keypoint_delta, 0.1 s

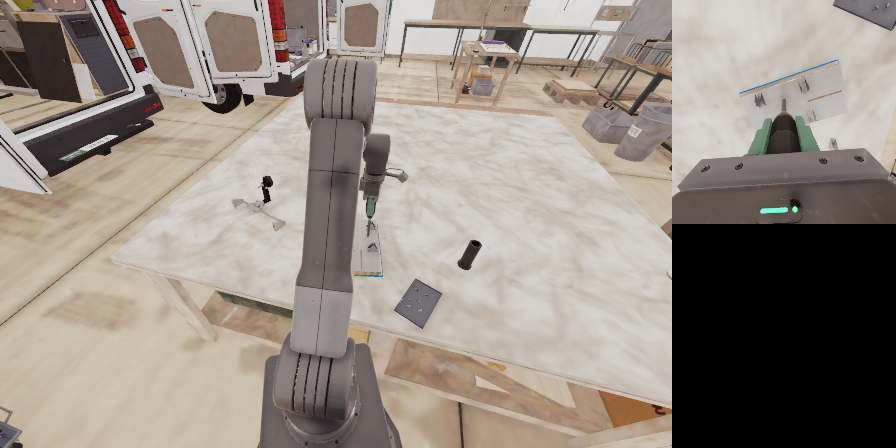R 121 561 679, 2 100 -1, -27 0 -96, 32. Base. Camera 736, 0 68 73, 100 0 0

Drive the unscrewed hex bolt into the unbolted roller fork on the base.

R501499500498500462499500534 B500500500
